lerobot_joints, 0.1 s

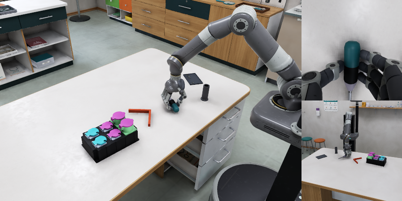R joints -28 40 -12 99 0 49 -60, 593 186 34, -1 1 -100, 54 84 0, 29, tips 0 -28 175, 30 25 178, 0 25 178, -30 25 178. Torso joints 680. Base. Camera -129 1197 915, 55 -61 -57, -74 -67 1
{"j1.pos": -28.3, "j2.pos": 40.1, "j3.pos": -12.1, "j4.pos": 99.2, "j5.pos": -0.5, "j6.pos": 49.3, "j7.pos": -60.4, "grip.pos": 19, "thumb_x.pos": 0.0, "thumb_y.pos": -27.9, "thumb_z.pos": 175.3, "index_x.pos": 30.3, "index_y.pos": 24.7, "index_z.pos": 178.1, "middle_x.pos": 0.0, "middle_y.pos": 24.8, "middle_z.pos": 178.0, "ring_x.pos": -30.3, "ring_y.pos": 25.0, "ring_z.pos": 178.2, "t1.pos": 680.1, "forward.pos": 0.0, "left.pos": 0.0, "turn_left.pos": 0.0}

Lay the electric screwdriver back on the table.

{"j1.pos": -28.8, "j2.pos": 40.3, "j3.pos": -12.4, "j4.pos": 99.4, "j5.pos": -0.7, "j6.pos": 48.4, "j7.pos": -59.9, "grip.pos": 10, "thumb_x.pos": 0.0, "thumb_y.pos": -3.5, "thumb_z.pos": 166.0, "index_x.pos": 30.3, "index_y.pos": 10.9, "index_z.pos": 173.9, "middle_x.pos": 0.0, "middle_y.pos": 10.9, "middle_z.pos": 173.1, "ring_x.pos": -30.3, "ring_y.pos": 9.9, "ring_z.pos": 173.6, "t1.pos": 680.2, "forward.pos": 0.0, "left.pos": 0.0, "turn_left.pos": 0.0}
